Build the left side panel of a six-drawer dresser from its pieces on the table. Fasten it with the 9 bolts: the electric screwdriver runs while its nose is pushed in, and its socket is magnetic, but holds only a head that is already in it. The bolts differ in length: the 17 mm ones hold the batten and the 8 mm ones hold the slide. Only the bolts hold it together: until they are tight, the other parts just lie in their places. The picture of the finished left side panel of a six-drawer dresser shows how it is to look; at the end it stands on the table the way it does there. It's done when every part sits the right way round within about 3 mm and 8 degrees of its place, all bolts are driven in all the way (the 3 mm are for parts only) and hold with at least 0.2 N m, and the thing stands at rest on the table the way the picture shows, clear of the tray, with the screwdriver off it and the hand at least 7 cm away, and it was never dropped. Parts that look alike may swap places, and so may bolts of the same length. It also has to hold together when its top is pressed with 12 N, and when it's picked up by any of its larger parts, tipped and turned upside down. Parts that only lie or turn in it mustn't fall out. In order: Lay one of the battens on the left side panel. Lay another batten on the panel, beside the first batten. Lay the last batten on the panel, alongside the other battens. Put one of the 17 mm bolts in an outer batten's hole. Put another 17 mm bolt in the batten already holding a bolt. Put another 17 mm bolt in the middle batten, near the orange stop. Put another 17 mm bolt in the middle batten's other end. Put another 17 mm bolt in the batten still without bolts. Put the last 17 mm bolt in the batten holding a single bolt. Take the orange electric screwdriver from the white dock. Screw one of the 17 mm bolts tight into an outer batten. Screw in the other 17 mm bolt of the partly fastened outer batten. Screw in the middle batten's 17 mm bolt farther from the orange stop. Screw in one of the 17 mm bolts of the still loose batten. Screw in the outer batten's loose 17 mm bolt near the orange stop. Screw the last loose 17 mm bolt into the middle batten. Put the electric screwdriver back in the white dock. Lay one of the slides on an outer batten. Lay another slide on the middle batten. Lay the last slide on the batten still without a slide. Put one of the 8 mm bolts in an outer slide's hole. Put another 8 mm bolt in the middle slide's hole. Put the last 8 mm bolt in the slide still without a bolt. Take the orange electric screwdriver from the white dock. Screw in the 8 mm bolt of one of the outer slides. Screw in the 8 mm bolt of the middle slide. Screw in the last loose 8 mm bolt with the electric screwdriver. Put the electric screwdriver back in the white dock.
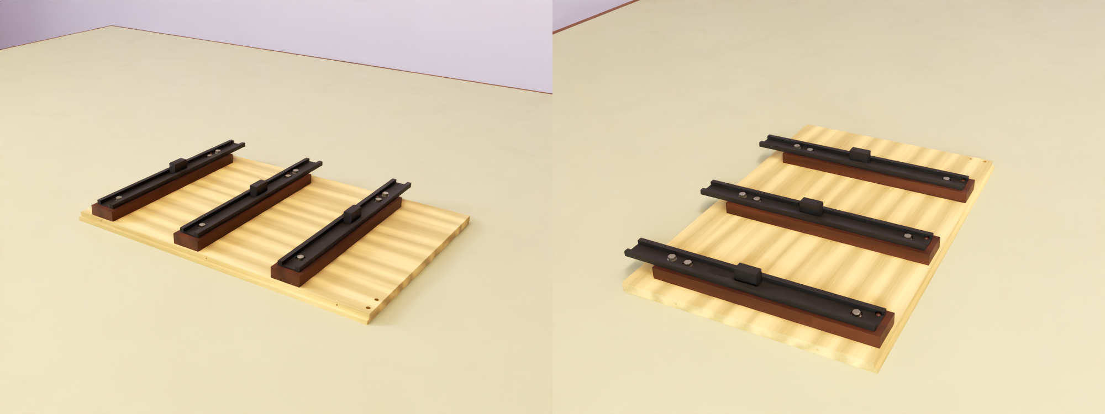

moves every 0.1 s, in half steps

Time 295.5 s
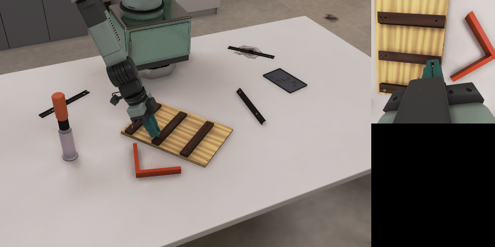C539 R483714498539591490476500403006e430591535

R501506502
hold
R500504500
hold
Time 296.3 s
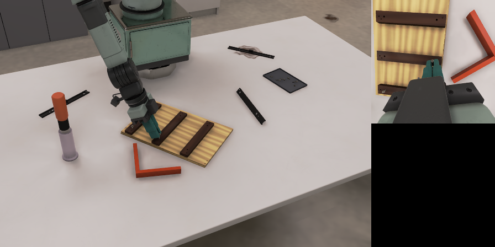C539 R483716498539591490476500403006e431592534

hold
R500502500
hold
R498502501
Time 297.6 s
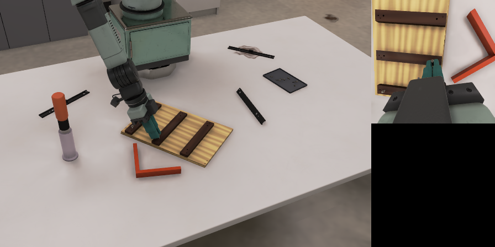C539 R483716498539591490476500403013e430592534

hold
hold
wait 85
R500498500
R500494500
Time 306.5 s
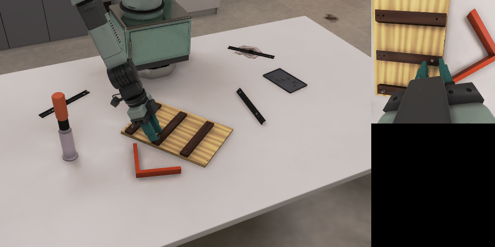C539 R483716498539591490476500403030e430592534

R503486501
R507476505501498502500
R518470515500494504500
R532468525500490504500
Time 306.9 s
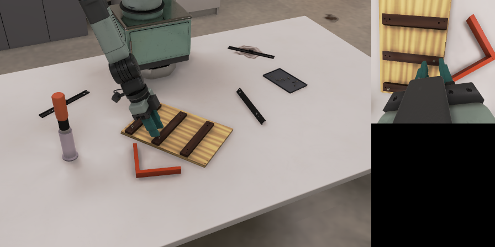C539 R485711500538592491477500403030e433588535

R546470538501484506504
R558476548503478510500
R572480556502472512500
R582484562501470513500
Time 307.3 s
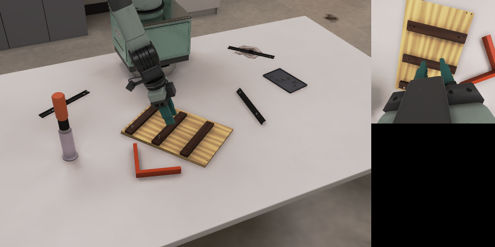C539 R498706510533594498493500400034e448579536

R583490564500468512500
R587494566500464512500
R585496567500460512500
R585496567499458510500
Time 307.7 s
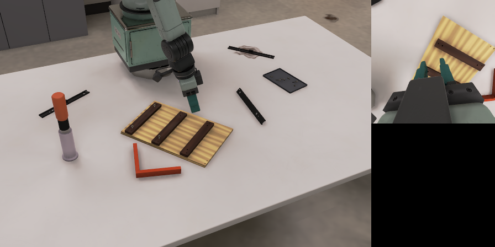C539 R516704524524597505519500402034e472573538

R584496565499458510500
R587500566496454509500
R589500565496450509500
R583498564495448507500
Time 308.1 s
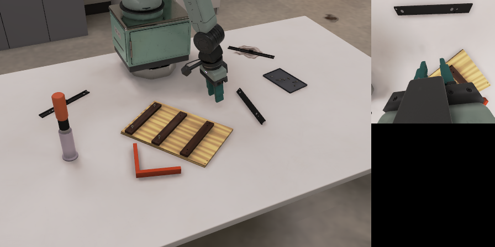C539 R534704538515599509551500414034e493572544

R584498561495448507500
R587502562494446506500
R589504561494442506500
R587506562495440503500e571520538
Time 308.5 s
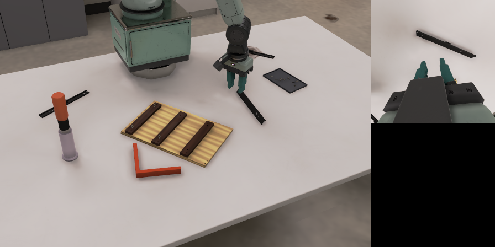C539 R552704552506599509582500442034e510574552

R585506563495440503500
R583508564494440501500
R586510564494438501500
R581510560494438501500
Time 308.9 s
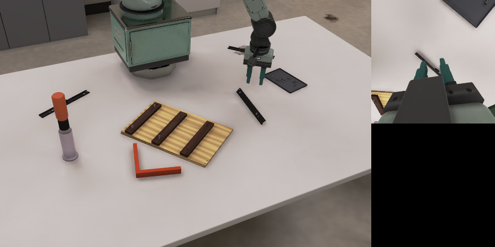C539 R571706565501600506599500484034e524580559

R579510559496436500500
R573510558496436497500
R570512557496438497500
R572514556496438497500
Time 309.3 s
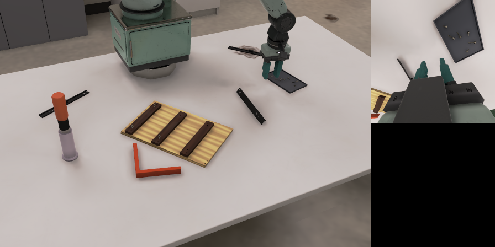C539 R587708578499600503595500531034e534588565

R569516553496440497500
R560518547496446497500
R555520541499452498500
R543520531499464498500
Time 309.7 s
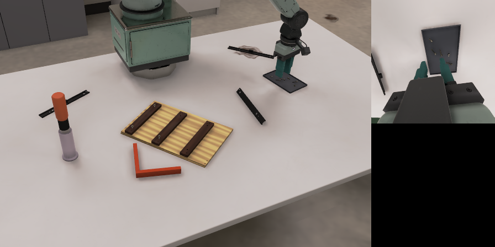C539 R600712588499600501575500566034e542599570

R528516521499476498500
R514512513499486498500
R506510503
R501504502
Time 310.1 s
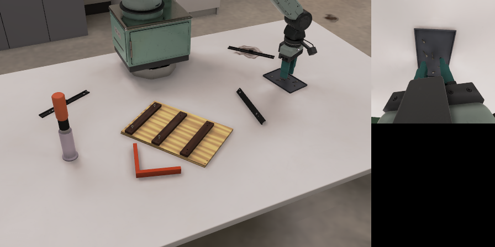C539 R604715591500600500566500575034e545603572

hold
hold
R500500500
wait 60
R500500500500500500477
R502502499
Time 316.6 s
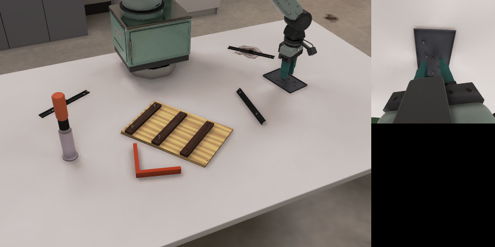C539 R604715592500600500566500575034e545603572

R501504497500502500500
R503508496500504500500
R504512495500506500500
R503514496500506500500
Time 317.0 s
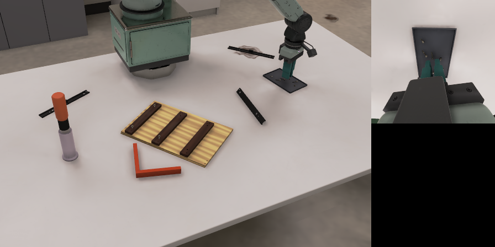C539 R604717591500600500568500573011e545605573

R503514496500506500500
R503516496
R501516497500502500500
R502512499
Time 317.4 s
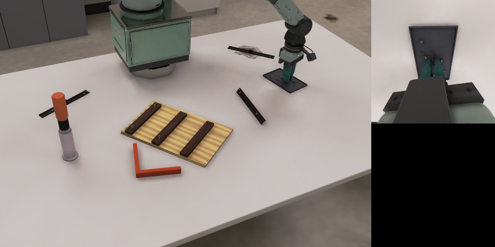C539 R605720590500600500570500571011e546607573

R502508499
R500508500
R500506500
R500504500
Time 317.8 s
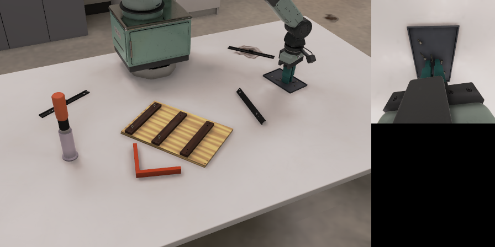C539 R605721590500600500570500571011e546608573

hold
R500502500500500500489
hold
hold
hold
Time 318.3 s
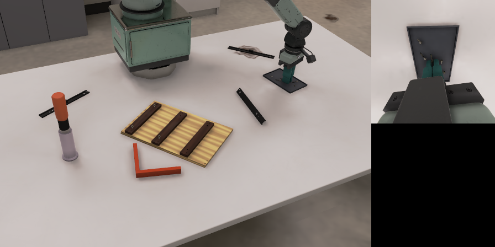C539 R605721590500600500570500571006e546609573

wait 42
R500498500
R499494498
R493484495499504498500
R484476488495508496500
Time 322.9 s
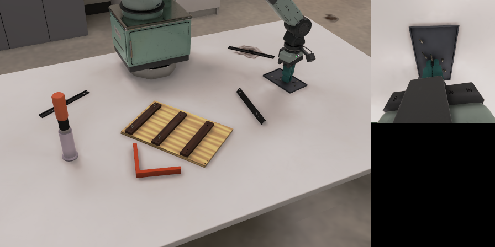C539 R604719589501600499572500570006e546607573

R471468477492516493500
R456464470488524491500
R438466459483532489500
R425470452477538488500
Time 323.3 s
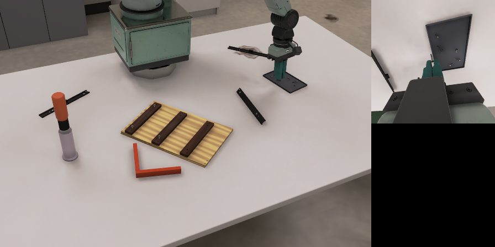C539 R593712582508599488584500554006e542591576

R415474446474544487500
R411476447473546488500
R410478445469548490500
R410478445467550493500
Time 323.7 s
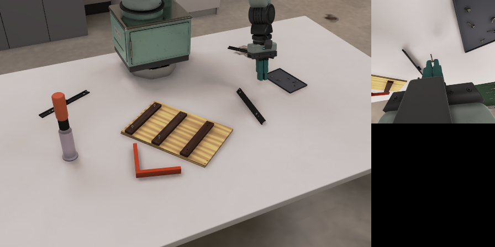C539 R576708571509594468596500527006e541577597

R407480444466552496500
R403482444465552499500
R406484449464550502500
R406486449464550506500
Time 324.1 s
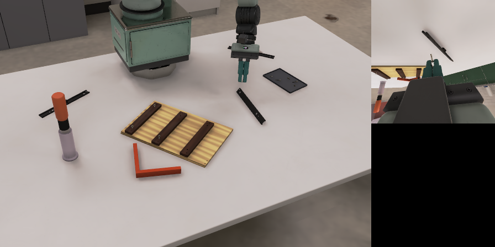C539 R554703559491582443599500485006e543578613

R406490449465552510500
R407492448466552512500
R413494450469550515500
R414494452470552516500
